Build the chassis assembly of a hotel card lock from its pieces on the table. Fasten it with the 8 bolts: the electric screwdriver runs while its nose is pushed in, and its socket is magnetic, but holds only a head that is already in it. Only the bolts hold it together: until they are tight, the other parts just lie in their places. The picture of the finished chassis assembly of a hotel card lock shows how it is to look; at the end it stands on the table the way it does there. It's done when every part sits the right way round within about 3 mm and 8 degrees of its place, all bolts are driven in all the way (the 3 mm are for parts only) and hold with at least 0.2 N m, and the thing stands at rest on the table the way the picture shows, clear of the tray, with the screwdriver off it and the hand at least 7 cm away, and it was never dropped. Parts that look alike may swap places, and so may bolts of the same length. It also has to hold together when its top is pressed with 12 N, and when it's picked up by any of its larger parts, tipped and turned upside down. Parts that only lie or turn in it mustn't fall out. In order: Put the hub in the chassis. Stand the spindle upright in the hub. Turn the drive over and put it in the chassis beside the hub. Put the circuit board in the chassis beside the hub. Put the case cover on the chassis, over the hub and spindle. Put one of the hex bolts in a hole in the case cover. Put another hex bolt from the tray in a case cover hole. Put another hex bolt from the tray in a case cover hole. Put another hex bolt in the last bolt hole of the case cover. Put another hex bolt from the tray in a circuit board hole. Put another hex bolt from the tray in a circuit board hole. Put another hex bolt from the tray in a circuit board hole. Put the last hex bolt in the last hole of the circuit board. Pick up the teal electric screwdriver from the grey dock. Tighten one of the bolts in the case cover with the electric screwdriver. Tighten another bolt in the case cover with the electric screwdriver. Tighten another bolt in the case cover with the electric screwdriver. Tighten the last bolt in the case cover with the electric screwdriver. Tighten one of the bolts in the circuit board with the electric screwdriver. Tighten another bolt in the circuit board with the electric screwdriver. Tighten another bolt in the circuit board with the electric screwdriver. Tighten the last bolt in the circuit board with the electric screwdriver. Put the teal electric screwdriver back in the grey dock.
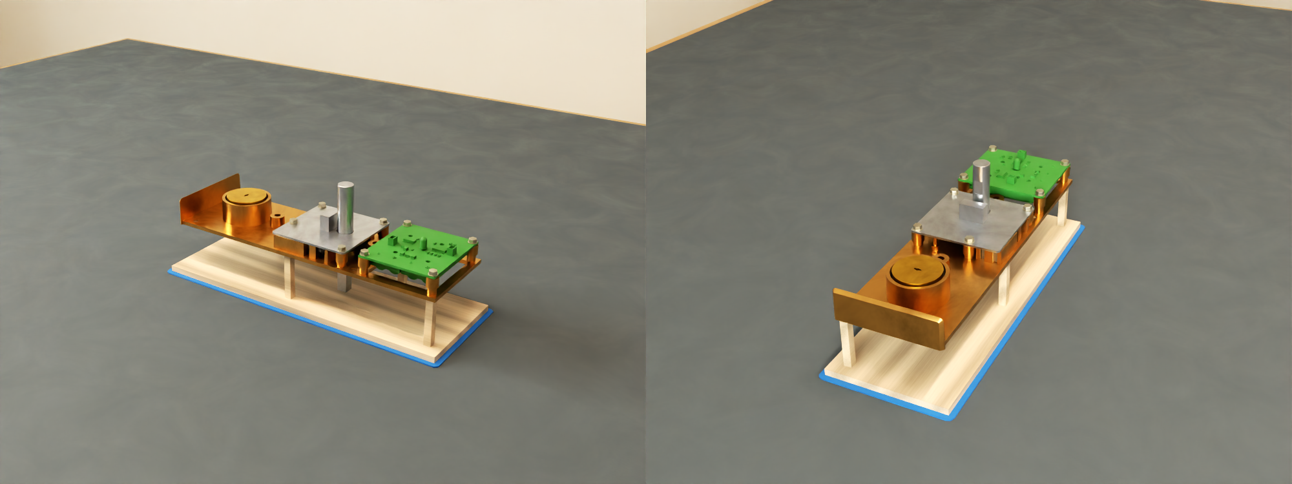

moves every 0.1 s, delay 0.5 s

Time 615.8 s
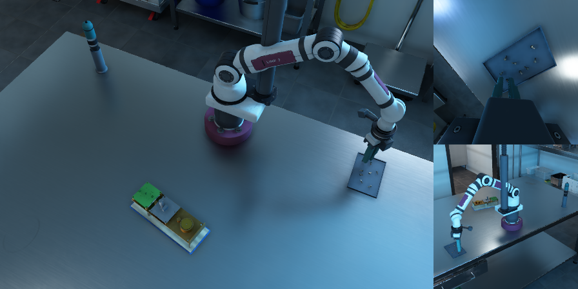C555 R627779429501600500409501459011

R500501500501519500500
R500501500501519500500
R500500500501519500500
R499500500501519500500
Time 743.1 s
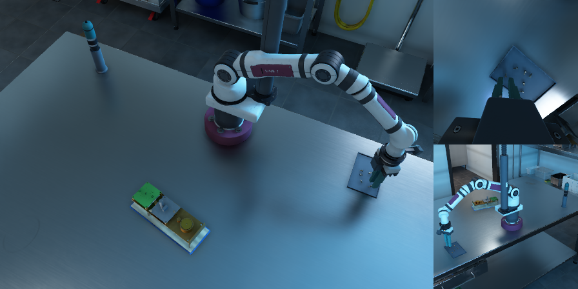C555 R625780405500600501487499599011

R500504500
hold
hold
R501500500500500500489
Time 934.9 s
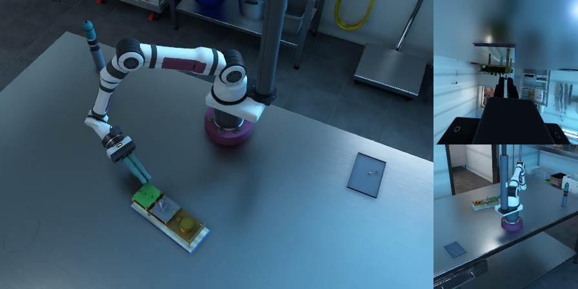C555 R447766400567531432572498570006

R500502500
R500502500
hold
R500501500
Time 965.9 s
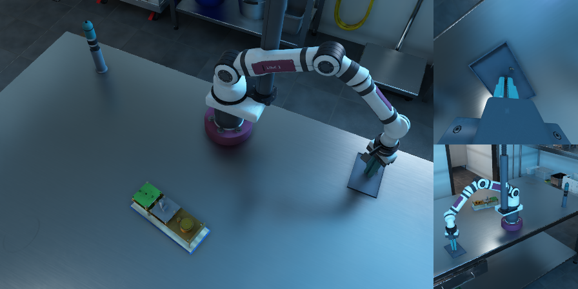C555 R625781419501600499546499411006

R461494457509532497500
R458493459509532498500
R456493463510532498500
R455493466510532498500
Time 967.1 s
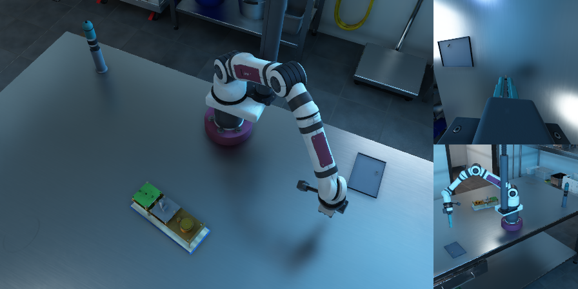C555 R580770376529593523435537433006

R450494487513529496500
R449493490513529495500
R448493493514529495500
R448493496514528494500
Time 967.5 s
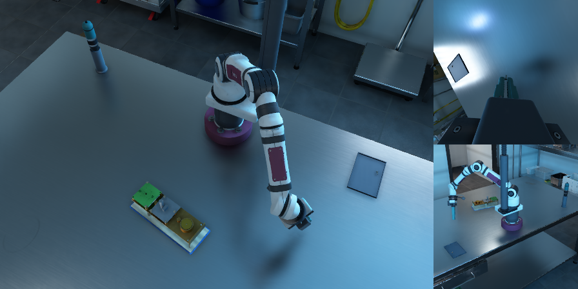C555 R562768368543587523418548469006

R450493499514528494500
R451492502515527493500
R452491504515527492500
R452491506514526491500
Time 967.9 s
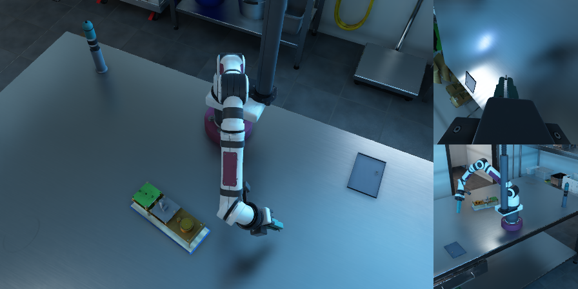C555 R540765362558579517419557514006

R453492509514526491500
R454492512515525490500
R455492514515525489500
R456492515514524488500
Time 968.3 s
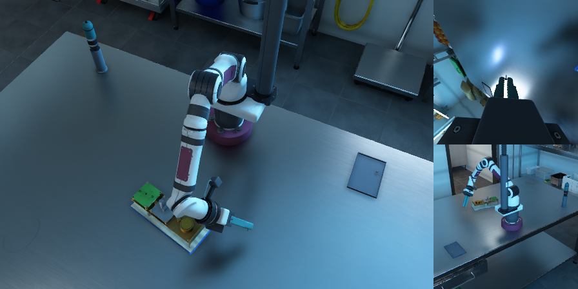C555 R516761362573568504443557560006

R456493517514523487500
R457493519514523486500
R458492521513522486500
R461492523513521486500
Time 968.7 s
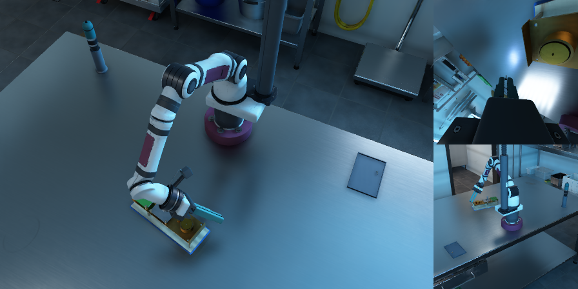C555 R497757367581557488479548585006

R463492525512521485500
R465493525511520484500
R469498525510518484500
R474505523508515486500
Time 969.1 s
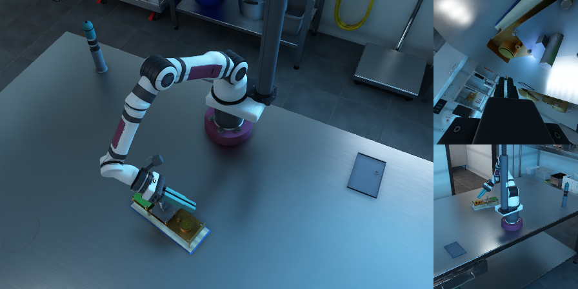C555 R480755374584546472513534593006

R480514519506512489500
R486520515505508492500
R492523510504505495500
R496521505502503497500
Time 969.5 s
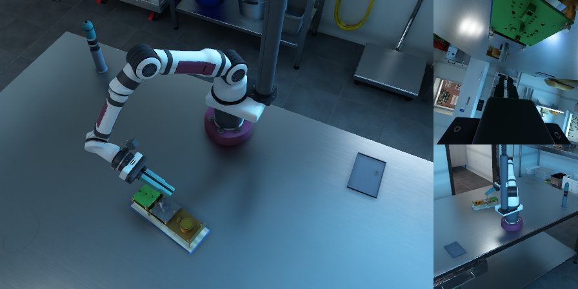C555 R465752384582533454545512589006

R499517502
R500511500
R500505500
hold
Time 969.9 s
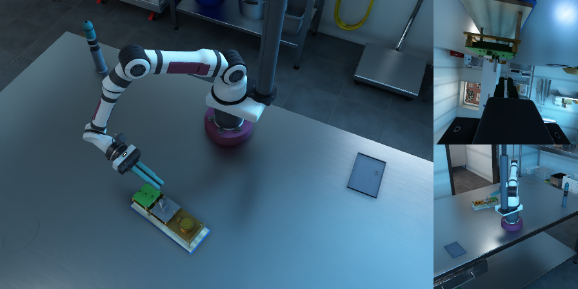C555 R458760391579526445557500582006

R500500500
hold
hold
hold
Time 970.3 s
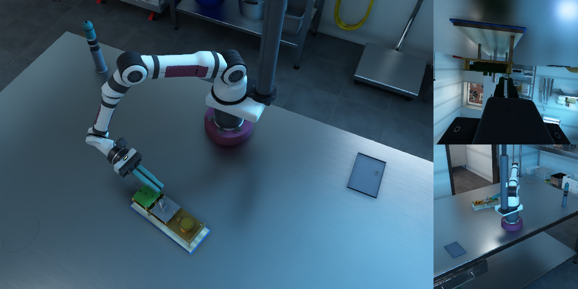C555 R458765392579526444558499582006

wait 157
R500501500
R500502500500501499500
R500503500
R500503500
R500503499
hold
R500502500
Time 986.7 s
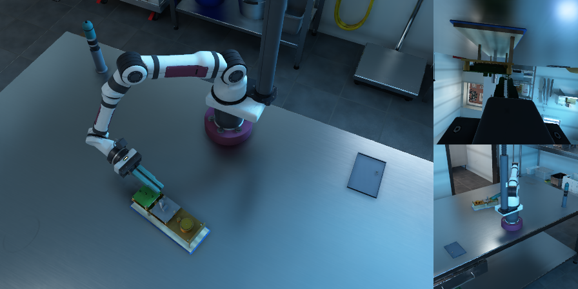C555 R458765392579526444558499581006

hold
R500502500
hold
R500502500
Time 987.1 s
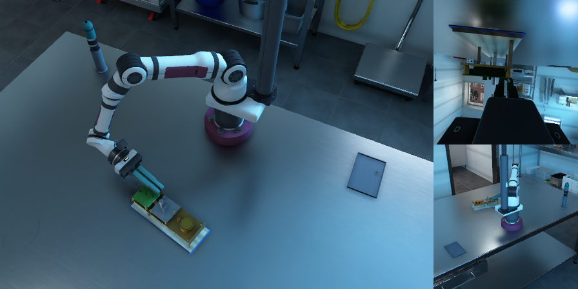C555 R458766391579525444559498581006

R500502500
R500502500
hold
R500500500
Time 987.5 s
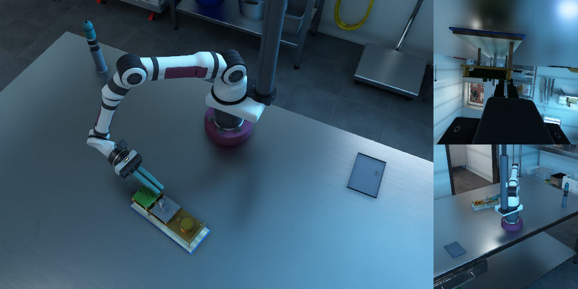C555 R458767391579525444559498581006

hold
hold
hold
hold
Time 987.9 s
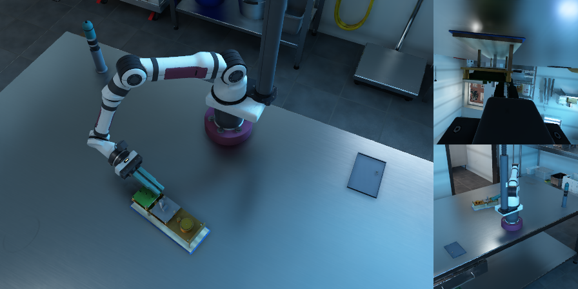C555 R458767391579525444559498581006

hold
hold
hold
hold
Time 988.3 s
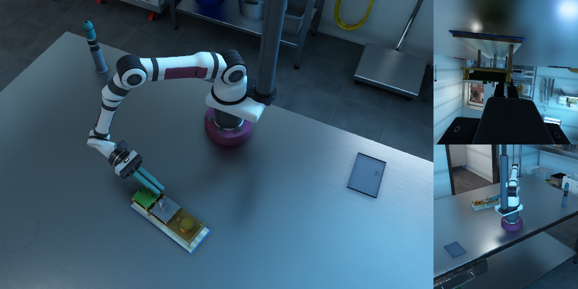C555 R458767391579525444559498581006

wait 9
R500500499500500500514
R500500499500500500504
hold
R500500500
hold
hold
hold
hold
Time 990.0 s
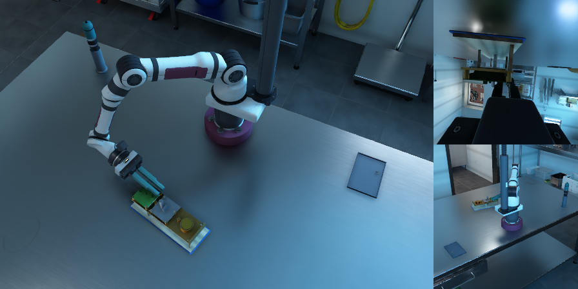C555 R458767391579525444559498581010

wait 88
R499499501
R498498502
R497495503
R497490503
R499479500500499500500
R503471496500498501500
R509471491500495503500
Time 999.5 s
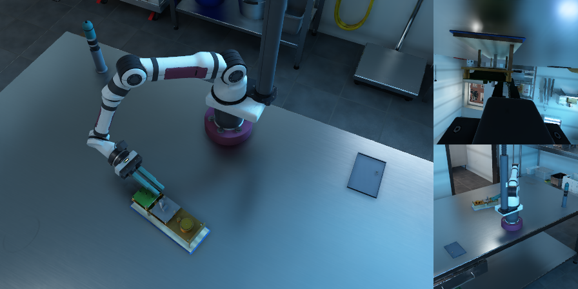C555 R457767392579525444559498581010

R514476487501493504500
R521485481501490506500
R527493477501488507500
R531501474501487508500
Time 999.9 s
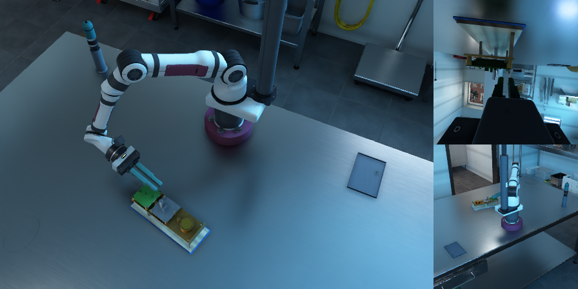C555 R458758391579527445557499582010

R532506473501486509500
R535507474501485510500
R538507475500485510510
R540509477500485510500
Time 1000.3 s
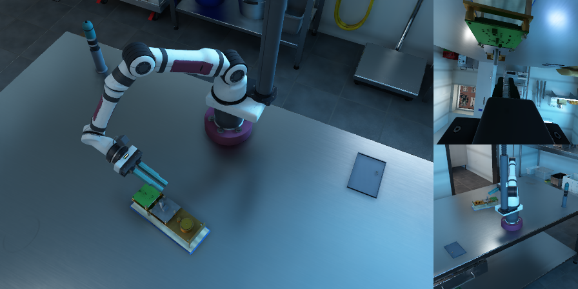C555 R467752383584535458544502590010

R542510479499485510500
R543509481499485510500
R544507482498485510500
R546507484498485510500
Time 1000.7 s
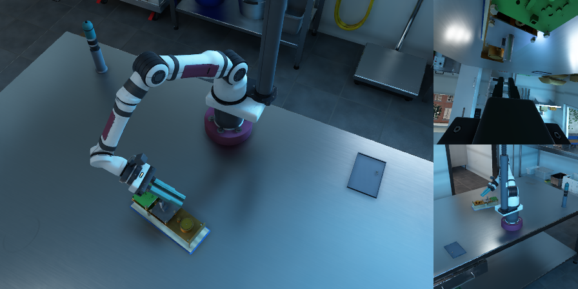C555 R480755373585546474526505596010

R547508486497485510500
R548507490497484509500
R549506493497484509500
R550507495496484509500
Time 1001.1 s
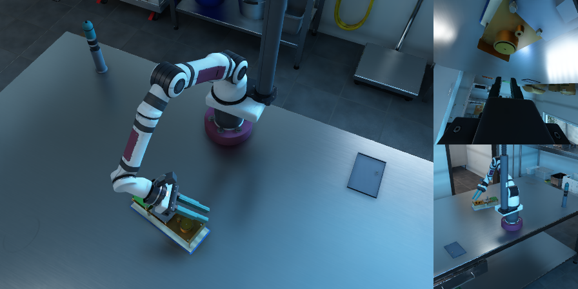C555 R498758365581558493503509600020

R550507496496484509500
R551507498496484508500
R552508501495484508500
R552508504494484508500
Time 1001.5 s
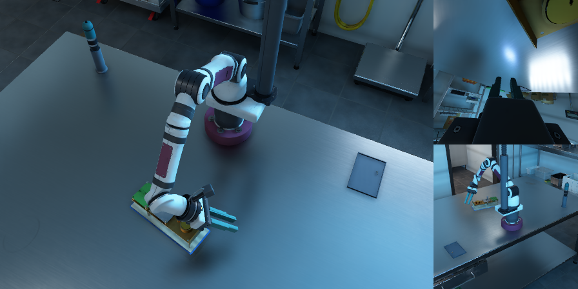C555 R521761360571570510476511596020

R551508507494484508500
R551509510494484508500
R551509512494484507500
R551508515494484507500
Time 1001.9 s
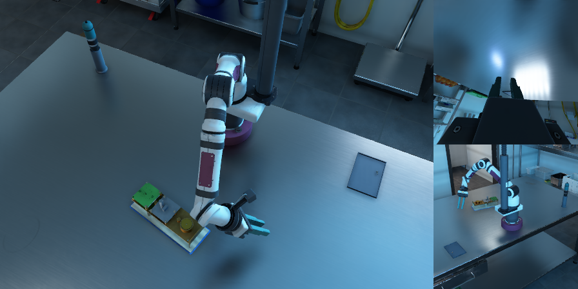C555 R540764360560578519456512589020

R550507518494483507500
R551507520494483507500
R551507522493483506500
R550506525493483506500
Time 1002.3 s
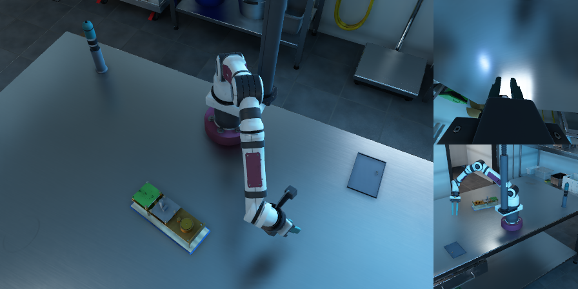C555 R564767365543587525433512573020

R548505527492483505500
R547506530492483505500
R547506532492483505500
R545506535493483505500
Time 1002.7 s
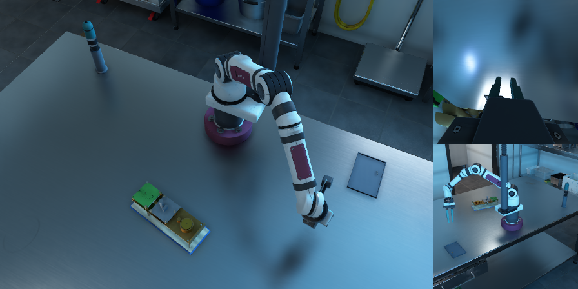C555 R585770374527593525416510553020

R543506537493483504500
R540506539492484503500
R539507541492483503500
R536507542492483503500
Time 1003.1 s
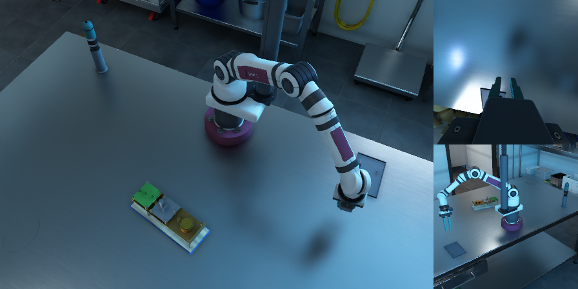C555 R603772385515597521406508533020

R533507542492484503500
R528506538493487502500
R521504531495490501500
R514502521497493501500
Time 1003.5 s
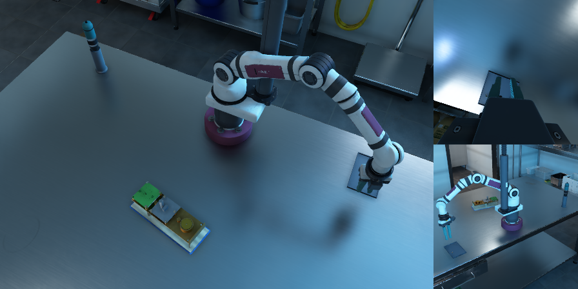C555 R620774402505599512400504508020

R508501513498496501500
R504500506499498500500
hold
hold
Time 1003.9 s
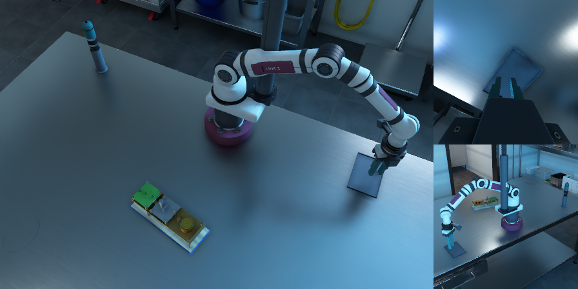C555 R632777419499600501401499487020

hold
hold
hold
hold
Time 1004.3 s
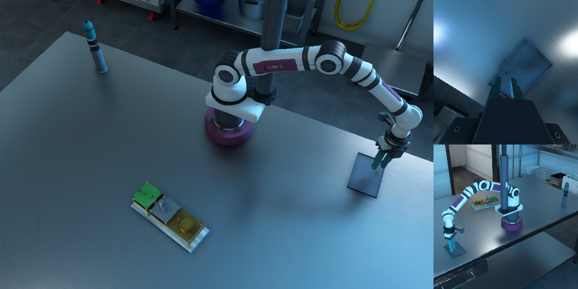C555 R634777421499600500401499485020

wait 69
R500501500500500500491
R500503500500499500500
R500505500
R500506500500499500500
R500507500500499500500
R500506500
R500506500500499500500
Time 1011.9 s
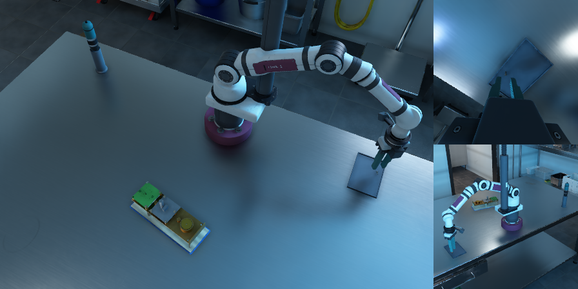C555 R634777421499600500401499485020

R500506500
R500506499500499500500
R500505499
R500505500
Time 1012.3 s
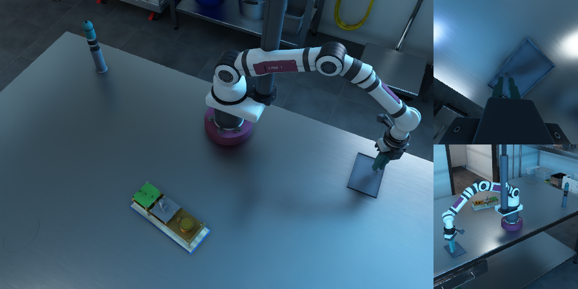C555 R634780421499600500401499483011

R500504500
hold
R500501500500500500489
hold
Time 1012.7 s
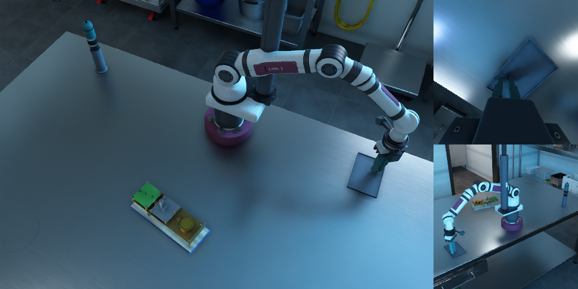C555 R634782421499600500402499482011

hold
R500501500
hold
hold
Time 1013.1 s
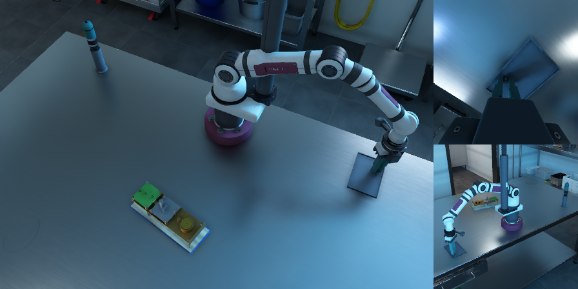C555 R634783421499600500402499482011

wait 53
R500500500
R501498500
R500494499
R498489497501501499500
R494484490502503499500
R490480482503506500500
R485481474505509500500
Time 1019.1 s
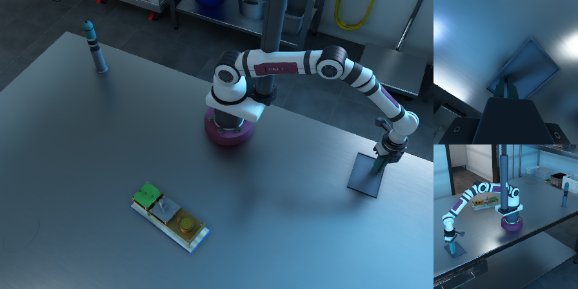C555 R634783421499600500402499482006

R480485465506511499500
R474491459507513498500
R470494456507515498500
R466496456507516498500
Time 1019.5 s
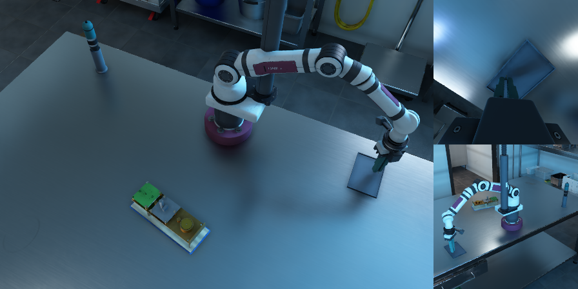C555 R632777417500600502401500486006

R464496456507516497500
R462496458507515497500
R460497461507515497500
R458498464507515496500
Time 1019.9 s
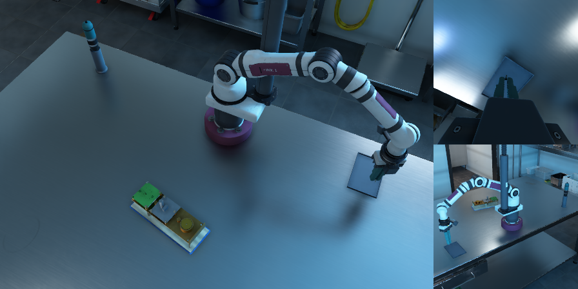C555 R623772403503599511400503502006

R457498466507516496500
R456498468507516496500
R454498470507515496500
R453497472507515496500
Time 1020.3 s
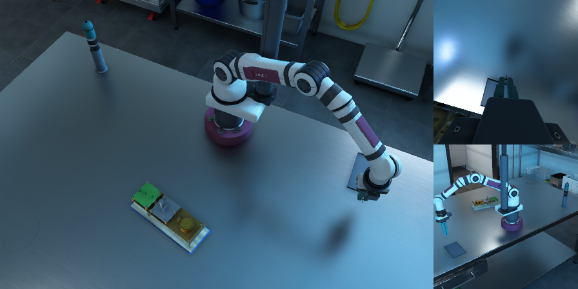C555 R608770385511597520403506524006

R452496475506515495500
R451496478506515495500
R450496480506515495500
R450497482506515495500
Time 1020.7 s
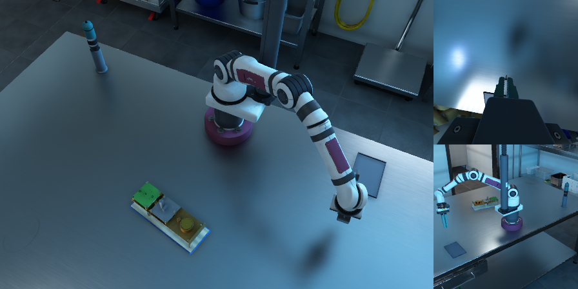C555 R587769369525593527413509549006

R449497485505515494500
R449497488505515494500
R449497489505515494500
R448497490505515493500
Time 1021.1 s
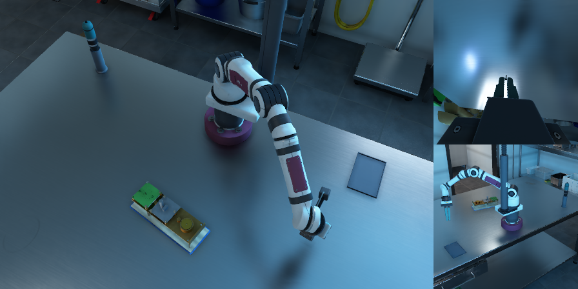C555 R569768360537589529425510565006

R448497492505515493500
R448497495504515493500
R448497499504515493500
R448496501504515493500
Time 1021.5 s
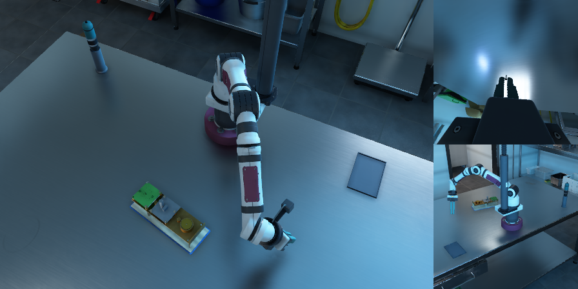C555 R548766354551582526442511581006

R450495502503515492500
R450495504503514492500
R451496507503514492500
R450495510503514492500
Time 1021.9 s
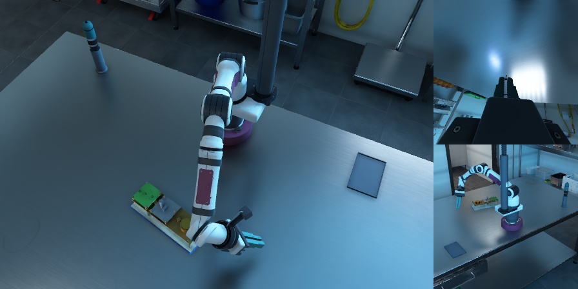C555 R523765351566573517465510593006

R450494512502515492500
R450494514502514492500
R451495516502514492500
R453496518501514491500
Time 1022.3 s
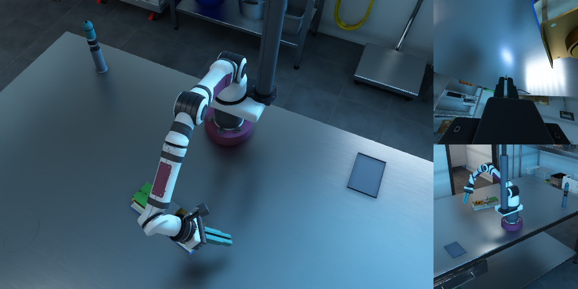C555 R504763352575566506484509598006

R455496521500514491500
R456496523500514492500
R458496524500514492500
R460497525500514491500
